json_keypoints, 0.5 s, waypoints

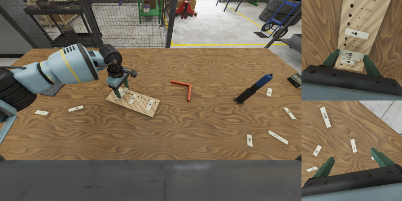R 327 -612 895, 0 0 -100, -70 71 0, 110. L 571 156 818, 0 0 -100, -92 40 0, 72. Base. Head 0 55. Camera 203 0 1249, 57 0 -82, 0 -100 0
{"right": {"points": [326.7, -611.6, 1014.6, 372.5, -658.3, 894.9, 281.2, -565.9, 894.4]}, "left": {"points": [571.5, 155.9, 937.6, 529.2, 173.7, 817.6, 613.3, 137.4, 817.6]}, "base": [0.0, 0.0, 0.000], "head": [-0.001, 0.959]}

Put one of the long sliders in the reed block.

{"right": {"points": [326.8, -611.4, 1014.7, 372.6, -658.2, 895.0, 281.3, -565.7, 894.5]}, "left": {"points": [569.4, 164.9, 906.8, 528.9, 181.5, 786.7, 609.7, 147.4, 786.8]}}
